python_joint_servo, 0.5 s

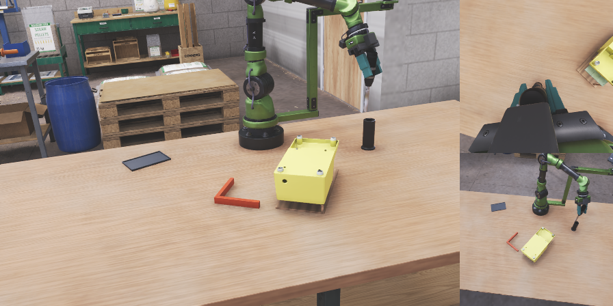R joints -45 -5 18 111 -37 63 34, 222 319 273, 43 18 -89, 39 -92 0, 37. Camera 1510 -410 604, -91 17 -38, 21 97 -7
arm.servo_j([-0.793, -0.090, 0.322, 1.944, -0.646, 1.100, 0.590])
arm.gripper.move(0.037)

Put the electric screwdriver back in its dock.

arm.servo_j([-0.815, -0.122, 0.318, 2.044, -0.563, 0.883, 0.520])
arm.gripper.move(0.000)
